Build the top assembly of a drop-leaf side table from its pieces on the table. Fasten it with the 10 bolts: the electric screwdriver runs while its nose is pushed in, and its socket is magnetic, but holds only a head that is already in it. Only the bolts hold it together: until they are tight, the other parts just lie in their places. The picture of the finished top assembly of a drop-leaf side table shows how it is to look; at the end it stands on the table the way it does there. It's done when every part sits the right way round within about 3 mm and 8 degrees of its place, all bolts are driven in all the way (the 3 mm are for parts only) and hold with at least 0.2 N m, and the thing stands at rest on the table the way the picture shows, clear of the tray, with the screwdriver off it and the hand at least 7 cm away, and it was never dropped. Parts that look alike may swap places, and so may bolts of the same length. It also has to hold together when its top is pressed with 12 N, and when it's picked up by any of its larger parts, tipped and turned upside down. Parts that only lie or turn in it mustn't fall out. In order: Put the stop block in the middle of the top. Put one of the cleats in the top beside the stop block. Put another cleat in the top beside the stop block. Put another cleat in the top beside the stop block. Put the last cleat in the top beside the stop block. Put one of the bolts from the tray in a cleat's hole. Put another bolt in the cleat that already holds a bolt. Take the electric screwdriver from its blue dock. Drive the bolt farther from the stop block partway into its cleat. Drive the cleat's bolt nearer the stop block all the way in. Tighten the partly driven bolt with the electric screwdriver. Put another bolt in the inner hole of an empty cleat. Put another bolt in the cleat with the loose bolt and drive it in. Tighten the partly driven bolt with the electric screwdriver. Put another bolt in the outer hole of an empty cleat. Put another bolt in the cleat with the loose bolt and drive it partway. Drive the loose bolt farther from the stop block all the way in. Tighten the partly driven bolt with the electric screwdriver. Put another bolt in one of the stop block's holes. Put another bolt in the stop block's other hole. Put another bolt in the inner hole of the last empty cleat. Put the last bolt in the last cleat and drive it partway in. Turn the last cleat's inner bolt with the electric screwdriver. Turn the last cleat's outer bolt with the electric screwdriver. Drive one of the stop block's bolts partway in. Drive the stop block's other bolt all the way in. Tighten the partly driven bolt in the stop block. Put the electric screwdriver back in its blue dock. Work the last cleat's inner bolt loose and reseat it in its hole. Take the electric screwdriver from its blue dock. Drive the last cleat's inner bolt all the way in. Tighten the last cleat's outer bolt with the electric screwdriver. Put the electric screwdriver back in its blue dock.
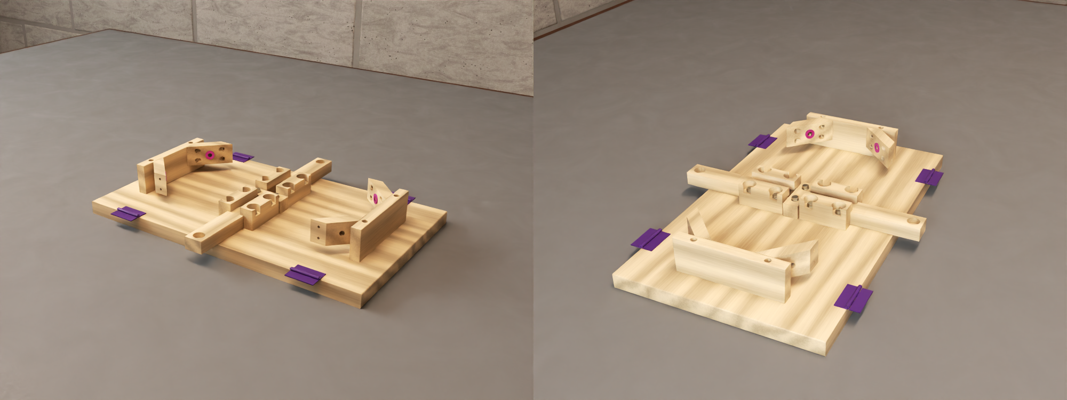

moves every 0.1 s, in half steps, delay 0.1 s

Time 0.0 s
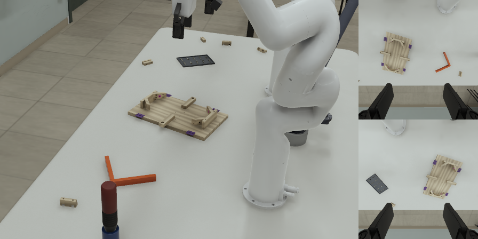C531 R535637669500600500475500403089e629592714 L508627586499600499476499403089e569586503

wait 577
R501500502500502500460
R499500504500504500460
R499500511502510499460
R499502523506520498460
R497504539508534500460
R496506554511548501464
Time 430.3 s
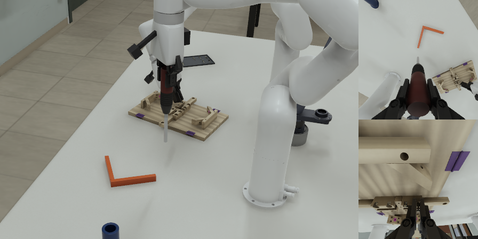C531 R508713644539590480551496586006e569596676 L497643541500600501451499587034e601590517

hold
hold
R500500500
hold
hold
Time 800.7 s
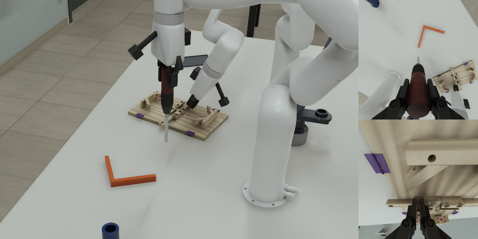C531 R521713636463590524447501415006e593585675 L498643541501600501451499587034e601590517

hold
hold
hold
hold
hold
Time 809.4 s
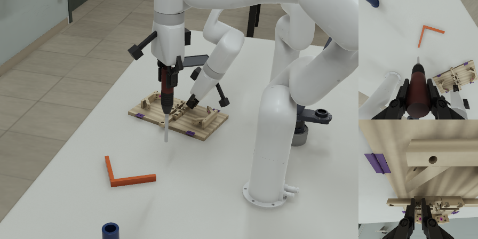C531 R521713636462589524447501415011e593585675 L498643541501600501451499587034e601590517

R499472498 L506490532
R503464497 L509488549
R508460487501500502500 L513484574
R520464477503500503500 L516484589
R533460458504498505500 L520484603
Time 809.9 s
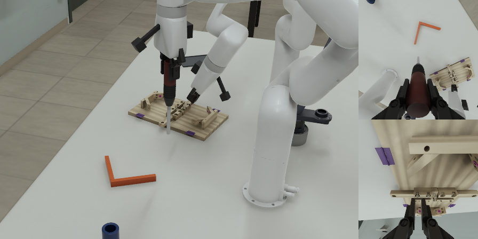C531 R523704634461589525447501415011e602584676 L500640556500600501451499587034e599589518

R545458442504500507500 L521488607
R553462427505500509500 L522492609
R552468425505500509500 L522496609
R547480435504500507500 L520496611
R532498456504500505500 L520500611
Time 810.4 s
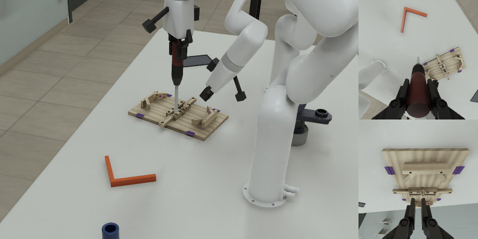C531 R534696619455585527448500415011e608583675 L506639581501600501451500587034e591586521

R516518476 L520508611
R500530494 L522514609
R491534505 L522516602
R491530505 L522518602
R493522504 L520522605
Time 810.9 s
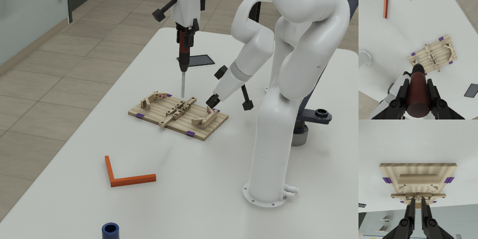C531 R536702615454584528448500415011e600585672 L512643612501600501451500587034e578583528

R497512503 L520526603
R498506501 L520528598
R498506501 L519528588
R498510501 L515530569
R499514503 L511532547
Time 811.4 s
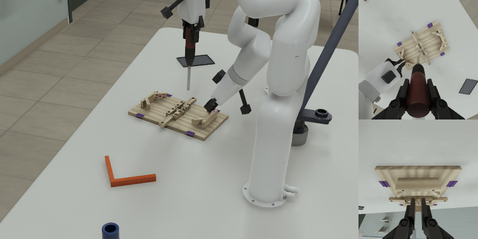C531 R535704615454584528448500415011e598585671 L516649634501600501450500587034e560585538

R499518504 L504536526
R497516505 L502538512
R496510501 L501534504
R498506501 L501528502
R500504500 L498518501
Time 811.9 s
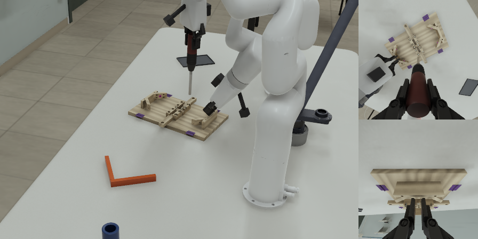C531 R534708616454584528448500415011e595586670 L518659639501600501451499587034e556586540

R500504500 L499506498
R501506502
R501508502 L500498500
hold
R501510504
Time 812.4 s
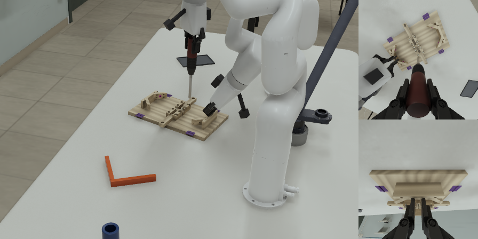C531 R534708616454584528448500415011e594586670 L518661639501600501451499587034e556586540

hold
hold
hold
hold
hold
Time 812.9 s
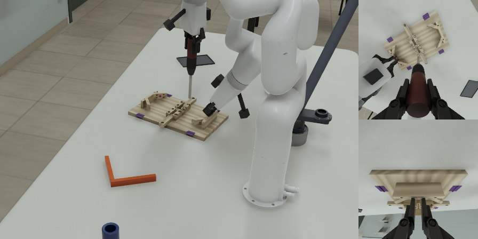C531 R534708616454584528448500415011e594586670 L518661639501600501451499587034e556586540

hold
hold
hold
hold
hold
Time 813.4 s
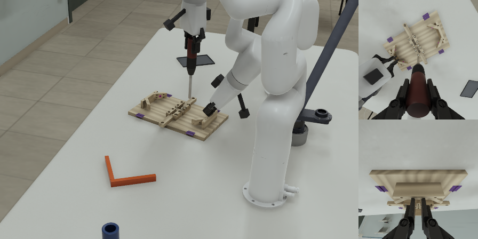C531 R534708616454584528448500415011e594586670 L518661639501600501451499587034e556586540

hold
hold
hold
hold
hold
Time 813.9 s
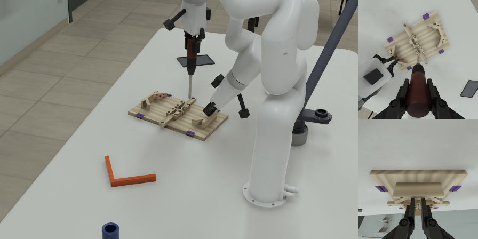C531 R534708616454584528448500415011e594586670 L518661639501600501451499587034e556586540

hold
hold
hold
hold
hold
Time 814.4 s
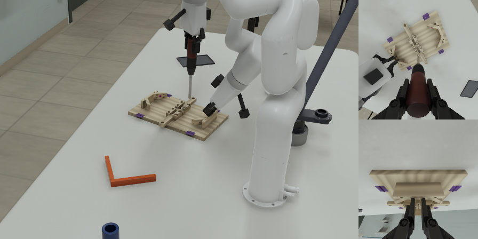C531 R534708616454584528448500415012e594586670 L518661639501600501451499587034e556586540

hold
hold
hold
hold
hold
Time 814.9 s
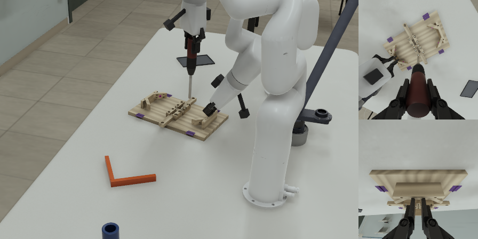C531 R534708616454584528448500415011e594586670 L518661639501600501451499587034e556586540

L500500500
L497502499
R502512506 L497506499
L497508499
L497510499
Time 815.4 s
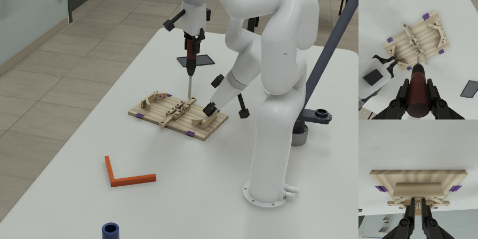C531 R534708616454584528448500415011e594586670 L517662639501600501451499587034e556586540

R502514506 L498508501
L498508501
L497510499
L497510499
L497506499
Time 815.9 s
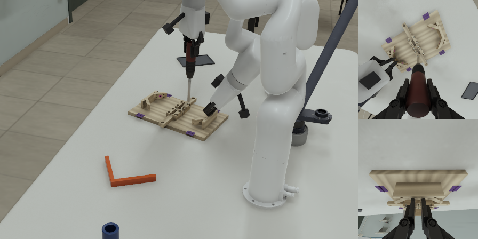C531 R534708616454584528448500415011e594586670 L517665639501600501451499587034e555586541

L498502501
L499502498
L499502498
L500502500
hold
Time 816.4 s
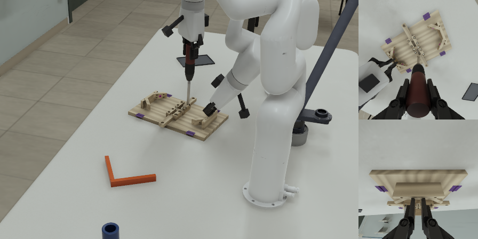C531 R534708616454584528448500415011e594586670 L516666639501600501451499587034e555586541

L502502499
hold
L501504497
hold
hold
